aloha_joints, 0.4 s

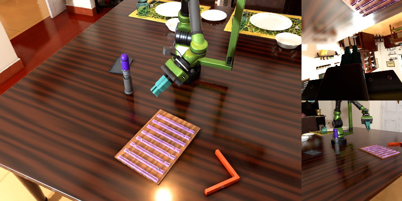R joints 1 6 28 127 -92 61 -77, 408 18 203, 62 -52 -59, 64 77 0, 5. Camera 1064 321 819, -66 -33 -68, -41 91 -4
[0.023, 0.102, 0.490, 2.225, -1.613, 1.065, -1.347, 0.06]

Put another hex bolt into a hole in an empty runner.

[-0.118, 0.413, 0.449, 2.241, -2.210, 1.184, -0.959, 0.05]
